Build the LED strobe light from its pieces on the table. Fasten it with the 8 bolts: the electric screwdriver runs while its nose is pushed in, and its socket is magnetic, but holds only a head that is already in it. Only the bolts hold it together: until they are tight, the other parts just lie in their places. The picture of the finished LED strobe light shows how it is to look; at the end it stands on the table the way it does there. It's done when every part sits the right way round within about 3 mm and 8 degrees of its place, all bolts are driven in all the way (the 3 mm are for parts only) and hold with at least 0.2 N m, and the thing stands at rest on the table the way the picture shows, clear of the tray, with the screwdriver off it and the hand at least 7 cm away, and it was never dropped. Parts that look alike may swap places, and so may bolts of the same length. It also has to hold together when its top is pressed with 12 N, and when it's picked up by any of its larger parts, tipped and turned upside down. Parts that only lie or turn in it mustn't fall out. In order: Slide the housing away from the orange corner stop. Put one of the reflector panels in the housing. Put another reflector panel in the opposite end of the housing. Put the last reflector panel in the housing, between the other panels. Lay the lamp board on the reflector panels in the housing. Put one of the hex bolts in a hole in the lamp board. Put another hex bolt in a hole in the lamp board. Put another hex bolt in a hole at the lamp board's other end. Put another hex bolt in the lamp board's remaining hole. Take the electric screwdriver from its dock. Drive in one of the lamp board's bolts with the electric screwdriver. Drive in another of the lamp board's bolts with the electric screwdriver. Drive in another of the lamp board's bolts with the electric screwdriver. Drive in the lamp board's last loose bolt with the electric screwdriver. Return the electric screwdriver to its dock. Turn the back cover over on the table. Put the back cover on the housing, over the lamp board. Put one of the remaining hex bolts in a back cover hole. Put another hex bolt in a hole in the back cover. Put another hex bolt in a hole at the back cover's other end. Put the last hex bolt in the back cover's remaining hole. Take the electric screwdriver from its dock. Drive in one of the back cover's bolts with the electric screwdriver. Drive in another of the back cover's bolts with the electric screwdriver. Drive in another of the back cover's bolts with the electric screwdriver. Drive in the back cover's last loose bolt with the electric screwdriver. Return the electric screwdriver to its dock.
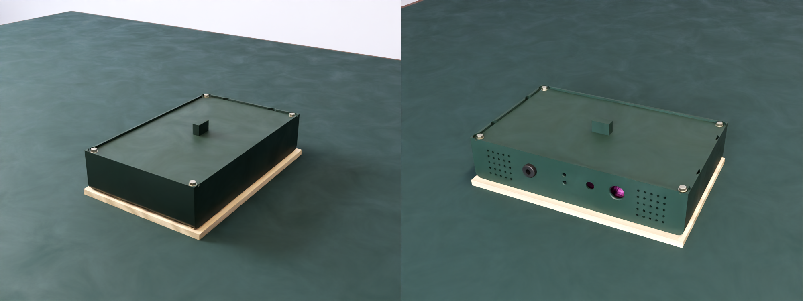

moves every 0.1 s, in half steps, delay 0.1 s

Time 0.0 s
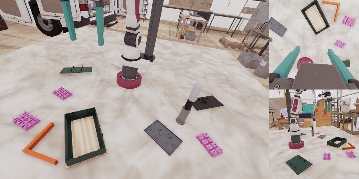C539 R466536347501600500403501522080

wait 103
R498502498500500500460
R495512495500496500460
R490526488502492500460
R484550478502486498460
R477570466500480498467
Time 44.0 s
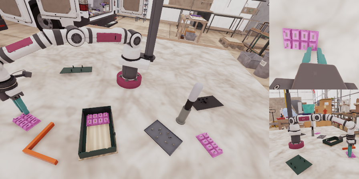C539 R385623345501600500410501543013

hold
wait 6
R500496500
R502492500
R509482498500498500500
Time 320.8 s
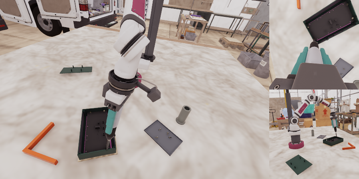C539 R490585307485598491534514593034

hold
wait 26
R496500499502502502500
R493500496502502498500
R487500493503500497500
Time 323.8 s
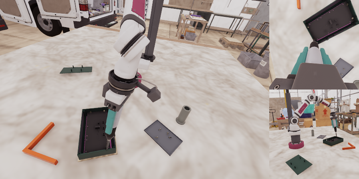C539 R490585307485598491534514593034

R485502493503500495500
R483502492504500493500
R484502490504500493500
R484504490504500493500
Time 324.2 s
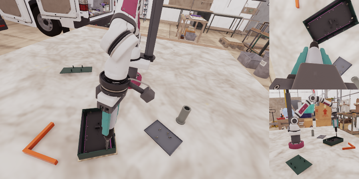C539 R488585305491599495535508593034

R486504491501500494500
R484502490502500492500
R485502493502500492500
R487504493501500494500
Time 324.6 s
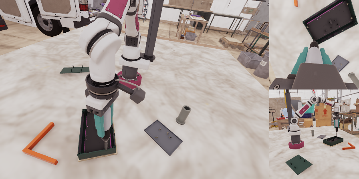C539 R485584304500600499536501593034

R493504496503500497500
hold
R504504499499500504500
R508504500498498508500
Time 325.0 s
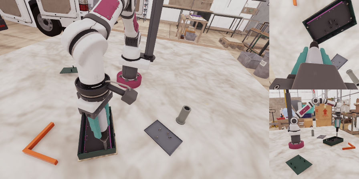C539 R484585303504600501536497593034

R510502500498498508500
R506502499499500506500
hold
hold
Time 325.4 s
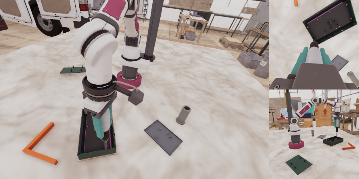C539 R485584303499600501535500594034

hold
hold
hold
hold
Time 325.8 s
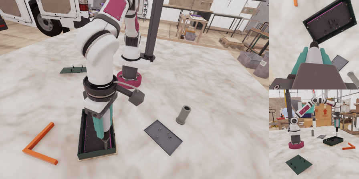C539 R485584303499600501536500593034

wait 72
R502502498
hold
hold
R501502496
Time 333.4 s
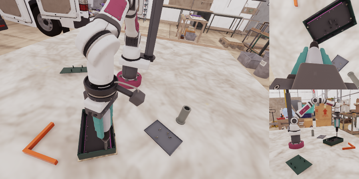C539 R485584303499600501536500593034

R501502496498500500500
hold
R502502498
hold
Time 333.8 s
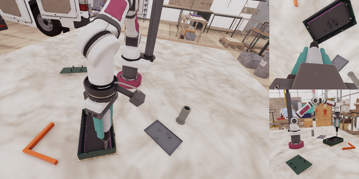C539 R485584303499600501536499593034

R501502496
hold
hold
hold
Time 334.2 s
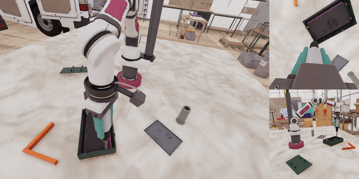C539 R485584303499600501536499593034

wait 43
R498502500
R500502502
hold
hold
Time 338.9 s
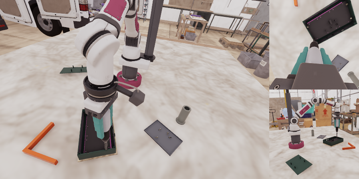C539 R485584303499600500536500593034

R500502502
R499502504
hold
R499502504
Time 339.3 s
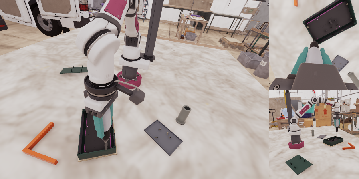C539 R485584304499600500536501593034

hold
R499504504
hold
R499504504
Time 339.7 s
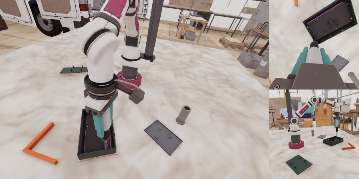C539 R485584304499600499535501593034

hold
hold
hold
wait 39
R500502500
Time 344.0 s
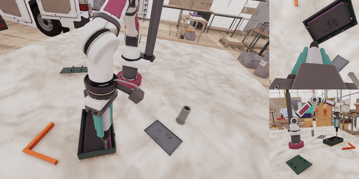C539 R485584304499600499536502593034

R500500498
R500498498
R498496498
R496494499500500498500
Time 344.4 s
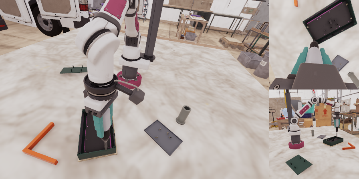C539 R485584304499600500536500593034

R489494502499500496500
R480496506494502489500
R471498510492502482500
R467498511491500477500
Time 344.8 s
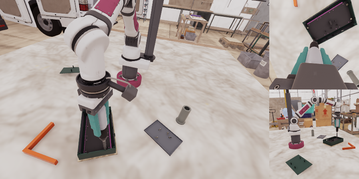C539 R482584304505600498536500593034

R466500513491500475500
R471504512491500475500
R475504511492500480500
R484504507495500487500
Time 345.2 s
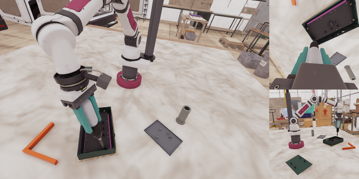C539 R476585307523597491536500593034

R491502502497498493500
R498502500498498498500
R500502500
hold
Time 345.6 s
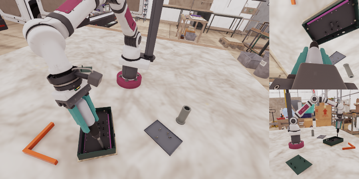C539 R474586307527596489536501593034

hold
hold
R500498498500500498500
hold
hold
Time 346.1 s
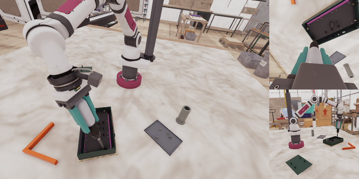C539 R474586307528595489536500593034

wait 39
R502500500
R502500498
R502500498
R502500498
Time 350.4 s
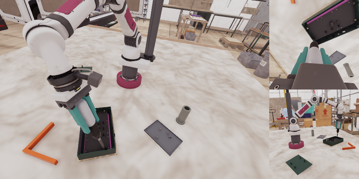C539 R475586307528595490536500593034

hold
R502498498
hold
hold
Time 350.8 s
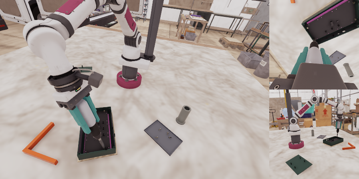C539 R475586307528595490536500593034

R502498500
R504498501
hold
R502500500
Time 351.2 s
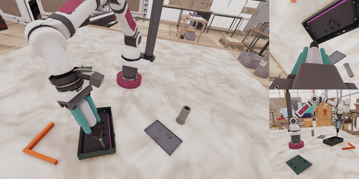C539 R476586307528595489536500593034

R502500500
hold
R500498500
hold
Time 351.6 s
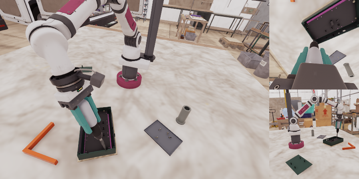C539 R476586307528595489536500593034

hold
hold
hold
hold
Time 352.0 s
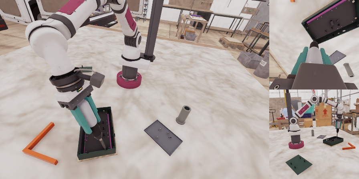C539 R476586307528595489536500593034

hold
hold
hold
hold
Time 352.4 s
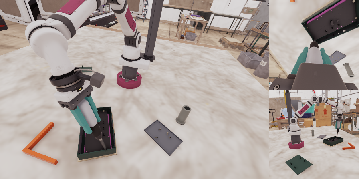C539 R476586307528595489536500593034

hold
hold
hold
hold
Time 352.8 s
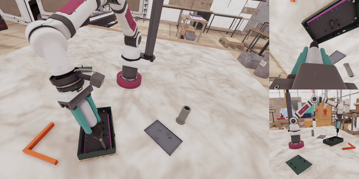C539 R476586307528595489536500593034

hold
hold
hold
hold
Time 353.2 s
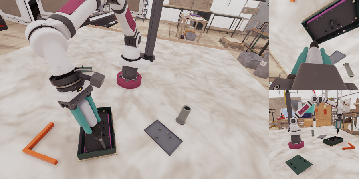C539 R476586307528595489536500593034

hold
hold
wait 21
R504496499500500502500
R511496496501500506500
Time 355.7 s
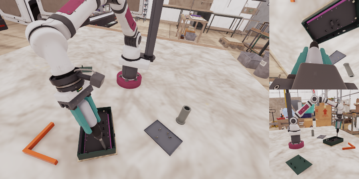C539 R476586307528595489536500593034

R513496495502500509500
R514496493502500509500
R516496493504500511500
R516496493504500511500
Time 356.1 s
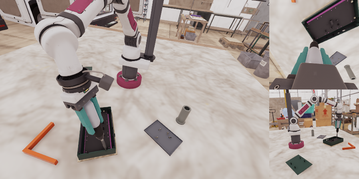C539 R478585306521598492535500594034

R516498493504500511500
R516498493504500511500
R516498493504500511500
R516500493504500511500
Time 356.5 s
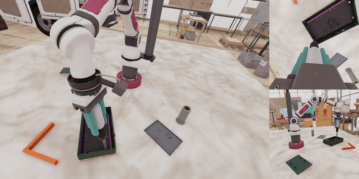C539 R482584305511599496535500594034

R516500493502500511500
R512502492502500509500
R510502494503500507500
R509504498501500504500
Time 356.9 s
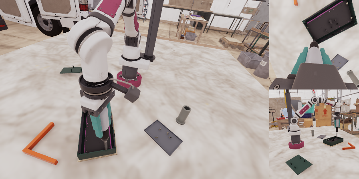C539 R484584304502600499535500594034

R506504499501500504500
R504502499501500504500
hold
hold
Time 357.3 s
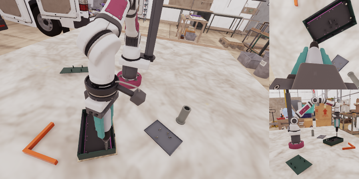C539 R486584303499600500535500594034

hold
hold
hold
hold
hold
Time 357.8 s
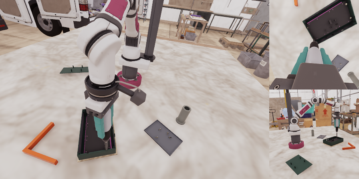C539 R486584303499600500535500594034

hold
hold
hold
hold
hold
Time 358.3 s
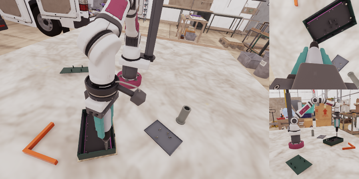C539 R486584303499600500535500594034

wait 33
R500500500
hold
hold
hold
hold
hold
hold
hold
R500500500
R500498500
R500496500
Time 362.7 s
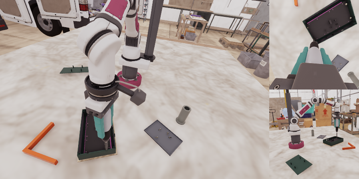C539 R486584303499600500535500594034

hold
hold
hold
hold
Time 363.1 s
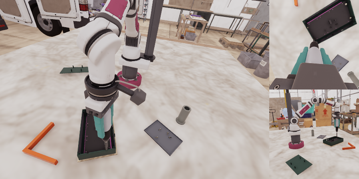C539 R486584303499600500535500594034

hold
hold
hold
hold
hold
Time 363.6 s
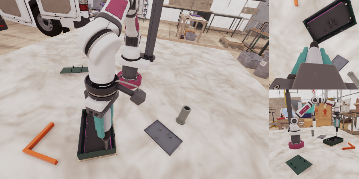C539 R486584303499600500535500594034

hold
hold
hold
hold
hold
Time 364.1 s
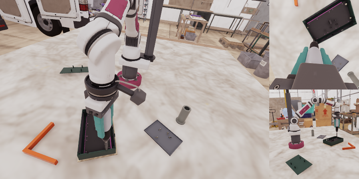C539 R486584303499600500535500594034

hold
hold
hold
hold
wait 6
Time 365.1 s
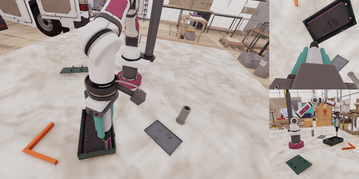C539 R486584303499600500535500594034

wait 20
R498496500
R498492500
R500490502
R499488504
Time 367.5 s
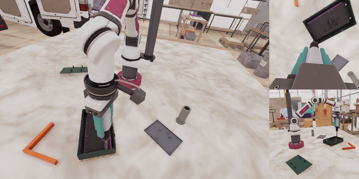C539 R485583303499600500535500594034

R501490504
R501492504
hold
hold
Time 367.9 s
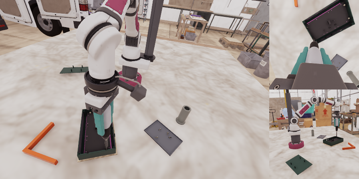C539 R486582304499600500535500594034

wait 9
R494494501
R484490500498502498500
R467480499497502493500
R452472495496502489500
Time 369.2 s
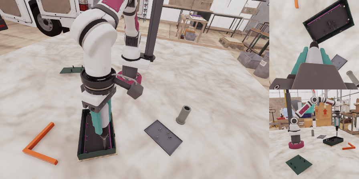C539 R483581304500600500536500593034

R436468494495502487500
R421470495491500484500
R421476497491500484500
R433486499493500484500
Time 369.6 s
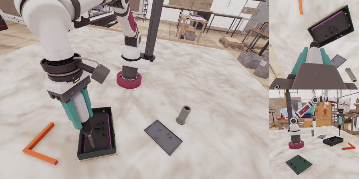C539 R469575303511599495536500593034

R451492499494498489500
R471496502496498491500
R485498503
R494498501
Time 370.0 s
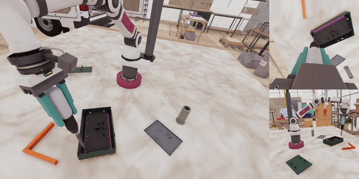C539 R460573304520598492536500593034

hold
hold
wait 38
R506506499502500500500
R513518497503498503500
